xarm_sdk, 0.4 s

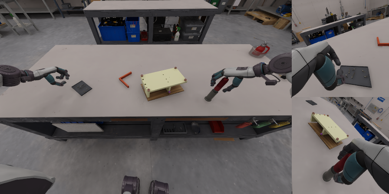R 694 -395 141, 3 5 -100, 61 79 6, 53, tips 22 21 153, 34 95 155, 9 95 155. L 641 651 95, 19 -35 -92, -98 3 -21, 5, tips 24 -40 133, 26 -76 135, 9 -54 93. Base. Head 8 54. Camera 215 10 601, 58 8 -81, 14 -99 0
right.set_servo_cartesian([694.1, -394.7, 141.2, 176.6, -0.6, 142.7])
right.set_gripper_position(379)
right.move_thumb(21.7, 21.2, 153.4)
right.move_index(33.5, 94.7, 154.9)
right.move_middle(9.0, 94.9, 154.6)
left.set_servo_cartesian([641.0, 651.5, 95.2, -167.0, -19.4, -96.2])
left.set_gripper_position(35)
left.move_thumb(23.9, -40.0, 133.3)
left.move_index(26.5, -76.3, 135.1)
left.move_middle(8.7, -54.1, 93.0)
base.move(0.0, 0.0, 0.0)
head.move(8.0, 54.0)

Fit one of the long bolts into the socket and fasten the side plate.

right.set_servo_cartesian([693.7, -395.5, 121.5, 176.6, -0.5, 142.7])
right.set_gripper_position(382)
right.move_thumb(21.8, 20.9, 153.5)
right.move_index(33.5, 94.8, 155.1)
right.move_middle(8.9, 95.3, 154.8)
left.set_servo_cartesian([658.5, 638.5, 82.2, -167.4, -14.6, -119.4])
left.move_thumb(24.0, -40.0, 133.3)
left.move_index(26.0, -76.4, 135.1)
left.move_middle(8.7, -54.1, 93.1)
base.move(0.0, -0.1, 0.0)
head.move(7.9, 54.0)
